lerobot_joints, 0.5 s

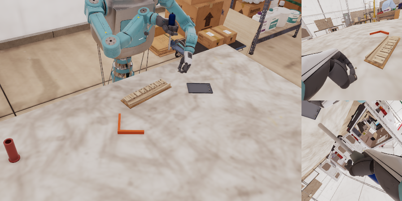R joints 80 13 -76 131 -9 -91 -18, 499 23 371, 97 -25 -2, 25 97 1, 0, tips 37 63 103, 19 34 72, 5 33 72. L joints 21 43 -31 116 52 -50 28, 459 136 52, -6 -48 -88, -94 31 -10, 0, tips 18 -40 106, 19 -53 108, 6 -44 69. Torso joints 260. Base. Camera 1548 -922 1060, -61 47 -64, 57 82 6
{"right_j1.pos": 79.7, "right_j2.pos": 13.5, "right_j3.pos": -76.4, "right_j4.pos": 130.9, "right_j5.pos": -9.5, "right_j6.pos": -91.0, "right_j7.pos": -17.9, "right_grip.pos": 0, "right_thumb_x.pos": 36.7, "right_thumb_y.pos": 63.1, "right_thumb_z.pos": 102.8, "right_index_x.pos": 19.3, "right_index_y.pos": 34.1, "right_index_z.pos": 72.5, "right_middle_x.pos": 5.0, "right_middle_y.pos": 33.0, "right_middle_z.pos": 71.7, "left_j1.pos": 21.4, "left_j2.pos": 43.5, "left_j3.pos": -30.5, "left_j4.pos": 116.2, "left_j5.pos": 51.6, "left_j6.pos": -49.5, "left_j7.pos": 27.8, "left_grip.pos": 0, "left_thumb_x.pos": 17.7, "left_thumb_y.pos": -40.2, "left_thumb_z.pos": 106.3, "left_index_x.pos": 19.0, "left_index_y.pos": -52.6, "left_index_z.pos": 107.7, "left_middle_x.pos": 6.4, "left_middle_y.pos": -43.6, "left_middle_z.pos": 69.4, "t1.pos": 259.5, "forward.pos": 0.0, "left.pos": 0.0, "turn_left.pos": 0.0}

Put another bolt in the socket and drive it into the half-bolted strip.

{"right_j1.pos": 79.8, "right_j2.pos": 13.4, "right_j3.pos": -76.1, "right_j4.pos": 130.9, "right_j5.pos": -9.0, "right_j6.pos": -91.2, "right_j7.pos": -17.9, "right_grip.pos": 0, "right_thumb_x.pos": 34.5, "right_thumb_y.pos": 65.6, "right_thumb_z.pos": 102.0, "right_index_x.pos": 22.5, "right_index_y.pos": 46.3, "right_index_z.pos": 54.7, "right_middle_x.pos": 5.3, "right_middle_y.pos": 43.9, "right_middle_z.pos": 56.9, "left_j1.pos": 24.0, "left_j2.pos": 29.6, "left_j3.pos": -41.4, "left_j4.pos": 120.4, "left_j5.pos": 6.4, "left_j6.pos": -82.3, "left_j7.pos": 48.6, "left_grip.pos": 0, "left_thumb_x.pos": 18.1, "left_thumb_y.pos": -41.1, "left_thumb_z.pos": 105.2, "left_index_x.pos": 19.0, "left_index_y.pos": -51.8, "left_index_z.pos": 106.7, "left_middle_x.pos": 6.3, "left_middle_y.pos": -43.8, "left_middle_z.pos": 69.1, "t1.pos": 259.6, "forward.pos": 0.0, "left.pos": 0.0, "turn_left.pos": 0.0}
